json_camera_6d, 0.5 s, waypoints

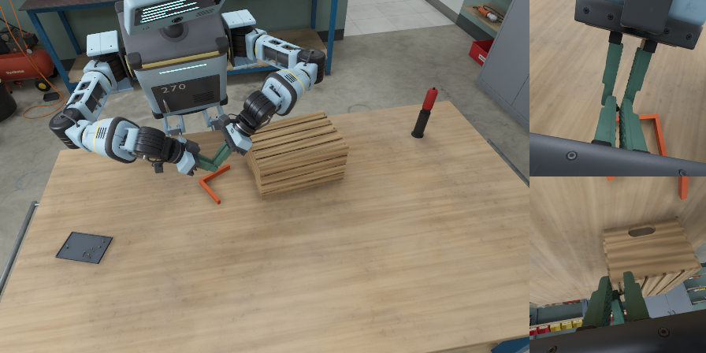R -161 -33 1043, 68 26 68, -38 -67 64, 16. L -143 -50 1038, -62 70 35, -38 -66 65, 6. Base. Camera 931, -4 -68 -73
{"right": {"position": [-0.161, -0.033, 1.043], "rotation": [-0.623, 0.698, 0.352, -0.383, -0.665, 0.640], "gripper": 0.016}, "left": {"position": [-0.143, -0.050, 1.038], "rotation": [-0.685, -0.266, -0.678, -0.384, -0.659, 0.647], "gripper": 0.006}, "base": [0.000, 0.000, 0.000]}

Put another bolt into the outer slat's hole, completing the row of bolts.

{"right": {"position": [-0.254, 0.009, 1.028], "rotation": [-0.619, 0.774, 0.128, -0.551, -0.546, 0.631], "gripper": 0.016}, "left": {"position": [-0.039, -0.088, 1.055], "rotation": [-0.775, -0.155, -0.613, -0.381, -0.660, 0.648], "gripper": 0.000}, "base": [0.000, 0.000, 0.000]}
